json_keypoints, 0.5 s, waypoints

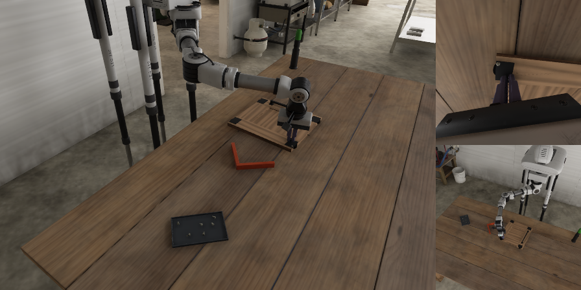R 830 -133 30, -5 20 -98, -96 -28 -1, 5. Base. Camera 1105 -1033 672, -45 66 -60, 83 56 0
{"arm": {"points": [836.0, -157.6, 147.7, 841.4, -129.8, 30.4, 817.7, -136.8, 30.3]}, "base": [0.0, 0.0, 0.000]}

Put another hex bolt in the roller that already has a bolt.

{"arm": {"points": [823.9, -158.3, 145.7, 838.4, -134.6, 28.3, 814.1, -131.9, 28.4]}, "base": [0.1, -0.2, 0.000]}
